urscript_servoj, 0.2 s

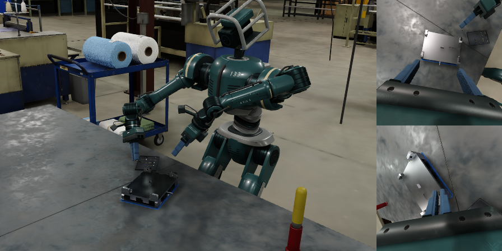R joints 45 36 -46 96 -115 74 48, 528 -124 102, 27 45 -85, -5 -87 -48, 6. L joints -59 138 49 97 134 -41 -40, 523 139 231, 19 -52 -83, -94 -35 0, 90. Torso joints 374. Base. Camera 1497 1092 816, -68 -65 -34, -70 72 3
servoj([0.7829, 0.6307, -0.8054, 1.6811, -2.0044, 1.2896, 0.8444]) # right
rq_move(241) # right
servoj([-1.0257, 2.4037, 0.8527, 1.6974, 2.3314, -0.7161, -0.6915]) # left
rq_move(46) # left
set_torso([0.374])
set_base([0.000, 0.000, 0.0000])

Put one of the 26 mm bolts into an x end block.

servoj([0.7791, 0.5855, -0.8170, 1.6490, -2.0714, 1.1177, 0.6590]) # right
rq_move(255) # right
set_base([0.000, 0.000, -0.0001])
